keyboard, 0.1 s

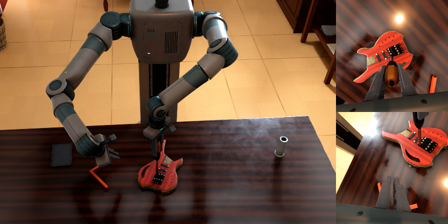R -197 1395 1176, 32 81 49, 30 40 -87, 8. L -14 1359 1180, 1 100 0, -58 0 -81, 27. Base. Camera 1547, 2 69 72, 100 -3 0

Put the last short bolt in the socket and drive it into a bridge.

L> f1 x27
